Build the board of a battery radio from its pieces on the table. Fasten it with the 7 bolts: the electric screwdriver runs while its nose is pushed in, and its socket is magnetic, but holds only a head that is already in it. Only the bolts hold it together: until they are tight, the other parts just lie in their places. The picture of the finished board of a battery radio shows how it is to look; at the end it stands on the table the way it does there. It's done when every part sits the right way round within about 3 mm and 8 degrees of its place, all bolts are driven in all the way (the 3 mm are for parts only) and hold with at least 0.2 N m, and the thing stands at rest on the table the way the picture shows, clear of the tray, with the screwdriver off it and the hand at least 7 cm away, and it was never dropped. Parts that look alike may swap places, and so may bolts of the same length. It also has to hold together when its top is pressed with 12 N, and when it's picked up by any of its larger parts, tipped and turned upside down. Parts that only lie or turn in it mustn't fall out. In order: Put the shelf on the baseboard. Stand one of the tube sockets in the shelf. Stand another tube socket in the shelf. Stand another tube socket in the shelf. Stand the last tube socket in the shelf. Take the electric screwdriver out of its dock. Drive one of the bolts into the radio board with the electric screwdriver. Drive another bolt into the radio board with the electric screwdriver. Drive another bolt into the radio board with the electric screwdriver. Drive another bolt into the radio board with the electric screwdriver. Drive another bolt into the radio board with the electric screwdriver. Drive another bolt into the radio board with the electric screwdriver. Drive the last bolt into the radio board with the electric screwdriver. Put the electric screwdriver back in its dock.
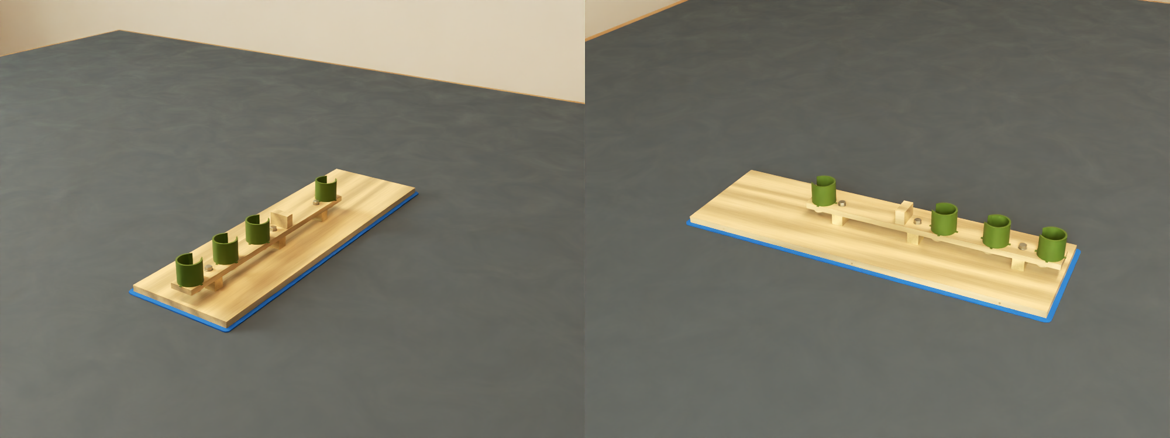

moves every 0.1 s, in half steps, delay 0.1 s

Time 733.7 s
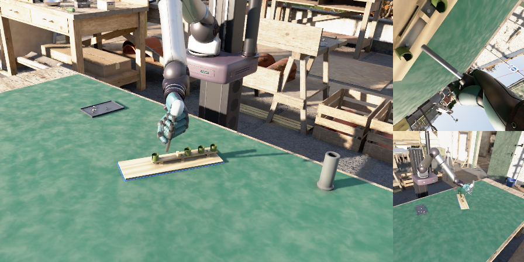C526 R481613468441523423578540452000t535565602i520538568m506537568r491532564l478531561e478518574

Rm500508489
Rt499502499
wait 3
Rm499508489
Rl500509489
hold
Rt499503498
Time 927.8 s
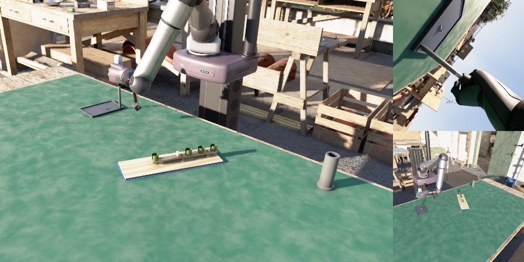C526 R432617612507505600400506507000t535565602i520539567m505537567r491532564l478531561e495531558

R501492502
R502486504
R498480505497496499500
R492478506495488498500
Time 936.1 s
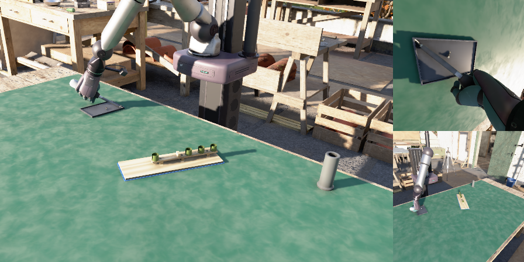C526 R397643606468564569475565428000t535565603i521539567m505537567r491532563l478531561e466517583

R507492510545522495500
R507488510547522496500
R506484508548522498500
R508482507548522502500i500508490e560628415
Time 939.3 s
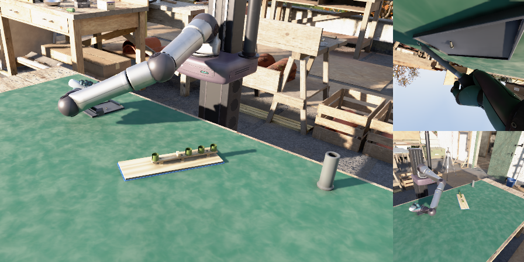C526 R405623607527445579472575561000t535565602i521539567m506537567r491532564l478531561e475592556

hold
hold
R499498503i500507490
hold
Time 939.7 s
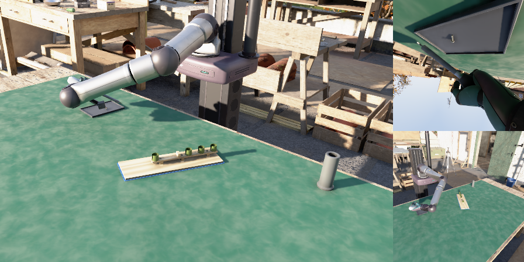C526 R404622608523454586469581551000t535565602i521539567m505538567r491532564l478531561e478586553

hold
hold
Rr500510492l500508488
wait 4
Rr499510492
hold
hold
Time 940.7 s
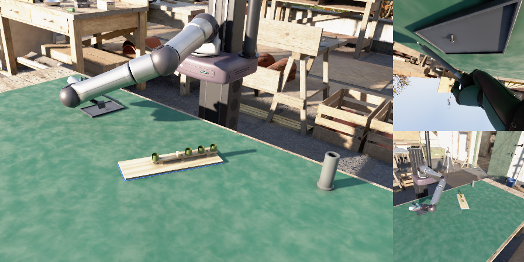C526 R404622608523455586469581550000t535565603i520539567m505537567r491532563l478531561e478585553

Rm500508490l501509488
hold
Ri501507490r498510492
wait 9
Rr499511492
hold
hold
hold
Rm501508490
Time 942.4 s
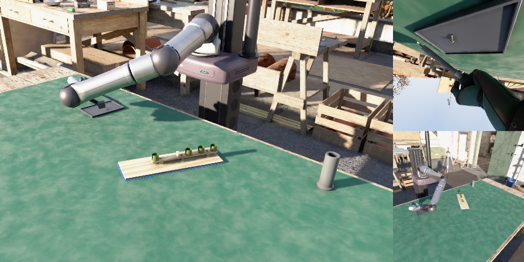C526 R404622608523455586469581550000t535565603i520539567m505537567r491532564l478531561e478585553

hold
hold
hold
Rm500508490
hold
hold
Rr499510492
hold
Rm499508490
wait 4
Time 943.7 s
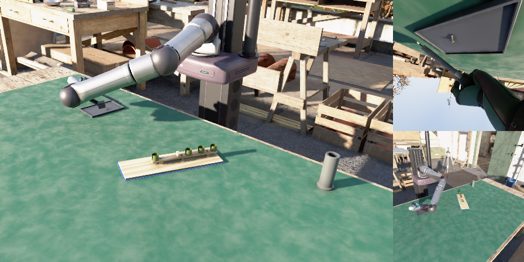C526 R404622608523455586469581550000t535565603i520539567m505537567r491532563l478531561e478585553

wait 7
Rm500508489
hold
hold
hold
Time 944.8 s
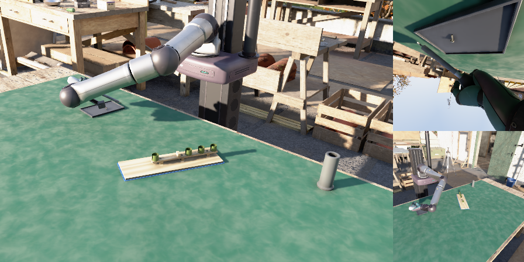C526 R404622608523455586469581550000t535565603i520539567m505537567r491532563l478531561e478585553

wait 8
Ri502507490
hold
Rm501508490
hold
Ri501508490
hold
Rm500508490
hold
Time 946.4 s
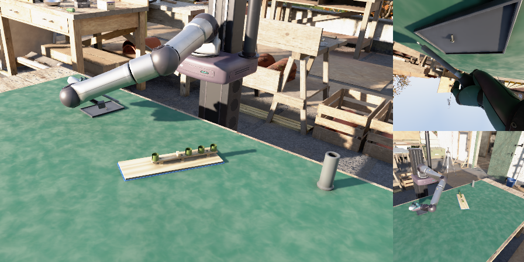C526 R404622608523455586469581550000t535565602i520539567m505537567r491532563l478531561e478585553

Ri500507490
Rm499508490
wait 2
R507496492498498501500
R518494477496496500500
R530492453491488500500
R539492432487478500500
R543494417480468501500e598466467
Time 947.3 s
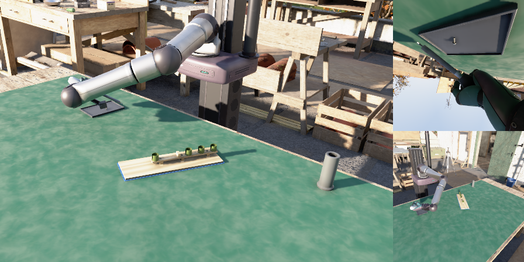C526 R406622606521456587468581549000t535565603i520539567m505537567r491532563l478531561e480584552

R544494410476462501500
R543494408473456500500
R542492411472454503500
R543490413472454503500i501507490
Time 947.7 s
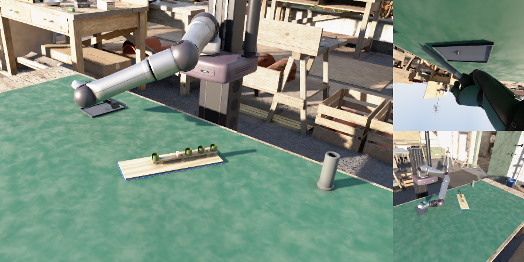C526 R411621592504465594461586533000t535565603i520539567m505537567r491532563l478531561e496578547

R542488415472454503500
R545486418471454504500
R546486420471454506500m500508490
R548484423471454506500e617452518
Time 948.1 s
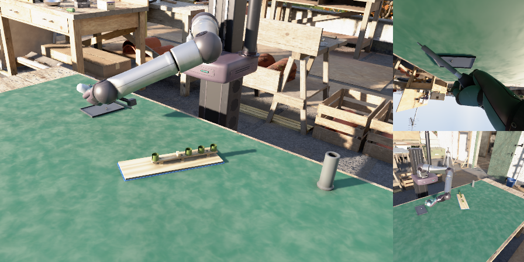C526 R417621579481479596454588511000t535565603i520539567m505537567r491532563l478531561e514569545

R548482428471454506500l501508487
R547482431471454504500
R544482432471454504500
R544484432470454502500
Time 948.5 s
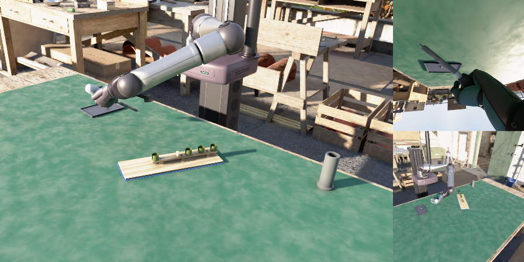C526 R423619567459491591451586486000t535565603i520539567m505537567r491532563l478531560e532562548

R542482433471454504500
R547478433471454504500
R550478436471454504500l501509488
R553476437470454502500e581460553
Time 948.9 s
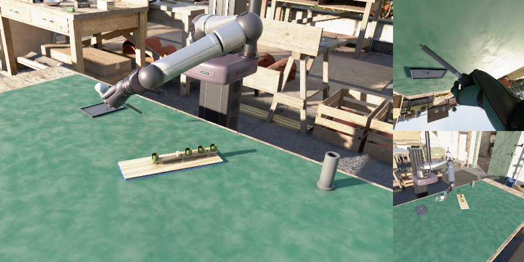C526 R429617555438503578456581462000t535565603i520539567m505537567r491532563l478531560e545554554

R556478438470454502500
R556476438470454502500
R556478439470454502500
R555478440470454502500m501509490
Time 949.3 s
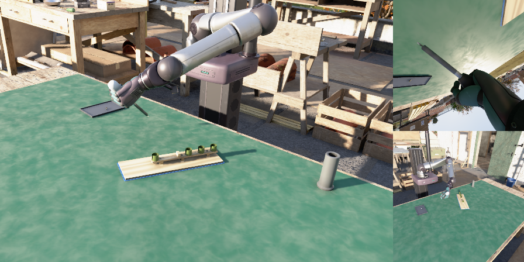C526 R437614544421512560466573440000t535565602i520539567m505537567r491532563l478531561e558549562

R555478440469454500500
R556478442470454499500
R558478443470454499500
R557478446470454499500r499511493
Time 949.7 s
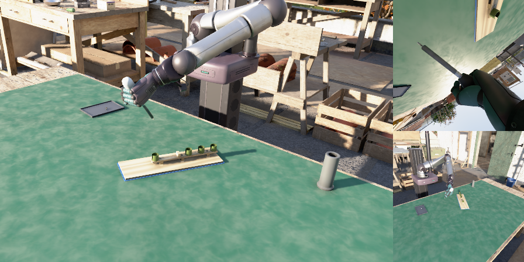C526 R445611534409519536482561423000t535565602i520539567m506537567r491532563l478531561e565542571

R556478447470454499500m500508490
R555478449470454499500
R553478450472452499500m499508490
R556480451472452499500
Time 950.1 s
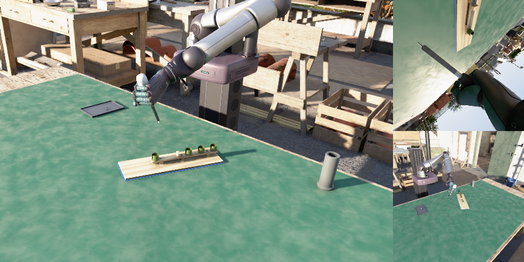C526 R453608524403522510502549413000t535565603i520539567m506537567r491532564l478531561e569537577

R557480453472452499500i501507489
R558480455474452498500r499510492l500509488
R558480455474452498500
R558480455474452498500
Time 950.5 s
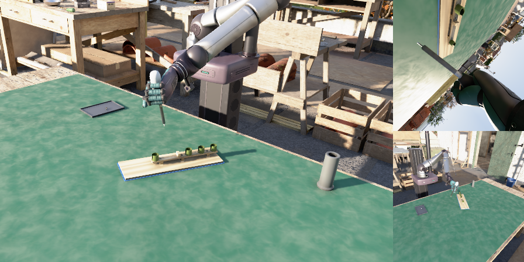C526 R462605515404521482525536410000t535565603i520539567m505537567r491532564l478531561e569531581

R558482455476452497500
R557484453477450499500
R556484451479450498500
R555486454479450498500
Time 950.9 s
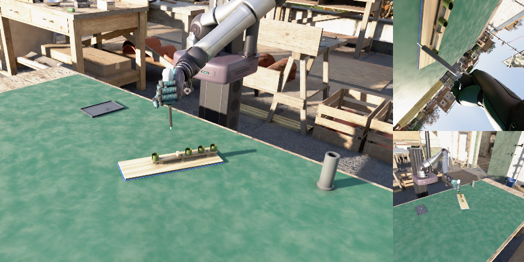C526 R471602506412518456547524415000t535565603i520539567m505537567r491532564l478531561e566529580

R554488456480450497500
R554490456480448497500
R552494457483448498500
R551494456483448498500
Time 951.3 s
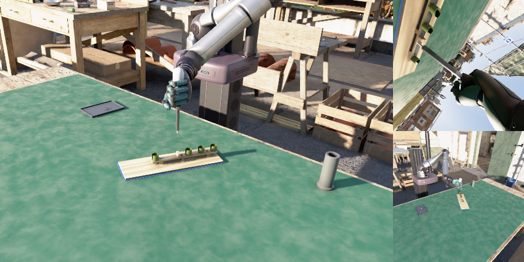C526 R480600498427512433568515428000t535565603i520539567m505537567r491532564l478531561e562530575

R550496458485446497500r498510492l500509489
R548500462487448497500
R544506464490450498500
R535518471495458498500
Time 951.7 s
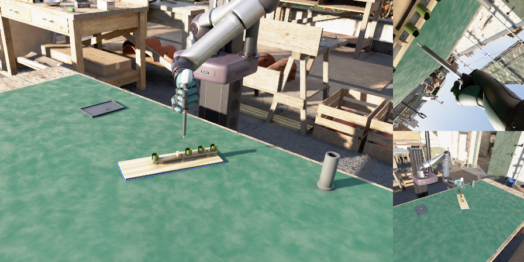C526 R489600490448506415585509449000t535565603i520539567m505537567r491532564l478531561e556534568

R526530480496470497500
R513538491499482498500l501509488
R505538497
R501530502r499510492
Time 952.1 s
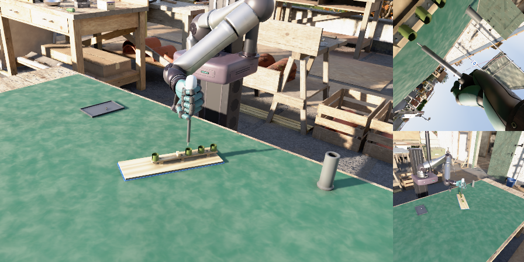C526 R495603486465504407593507465000t535565603i520539567m505537567r490532564l478531561e552540562

R499518503502498499500
hold
Rm501508490
hold
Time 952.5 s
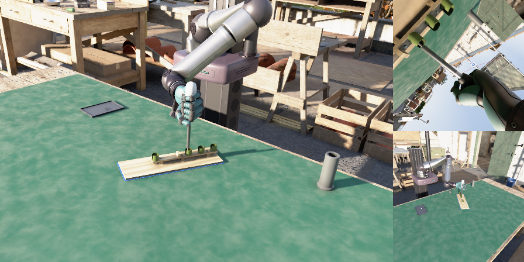C526 R495608486466504406594507467000t535565603i520539567m505537567r491532564l478531561e551543560

hold
R499496503502500499500i501507490
hold
Rm500508490
Rr499510492
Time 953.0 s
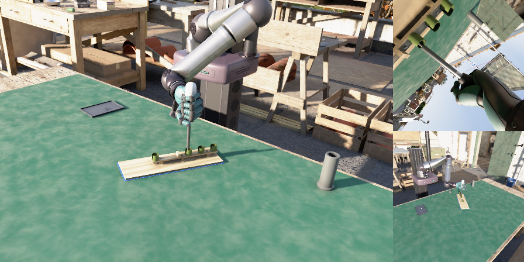C526 R495608486467504406594507467000t535565603i520539567m506537567r491532564l478531561e551543560

hold
hold
hold
Rm499508490
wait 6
Rm500508490
hold
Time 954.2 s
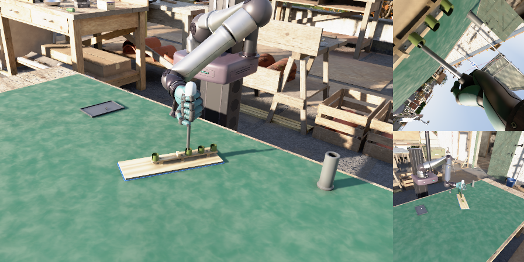C526 R495608486467504406594507467000t535565603i520539567m505537567r491532564l478531561e551543560

hold
hold
Rl500508488
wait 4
Ri500508490
hold
Rm501508490
hold
Rl501509488
Rr500510492
Rm500508490
hold
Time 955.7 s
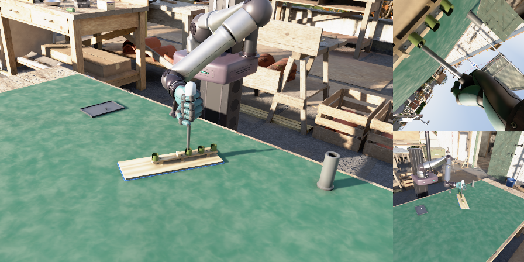C526 R495608486467504406594507467000t535565602i520539567m506537567r491532564l478531561e551543560

Ri501507490
Rr499510492
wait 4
Rm499508490r498510492
Ri501507489
hold
hold
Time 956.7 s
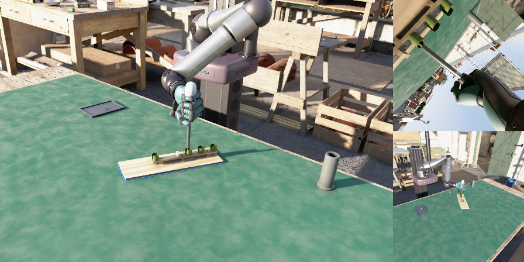C526 R495608486467504406594507467000t535565602i520539567m505537567r491532564l478531561e551543560

hold
hold
hold
Rm500508490
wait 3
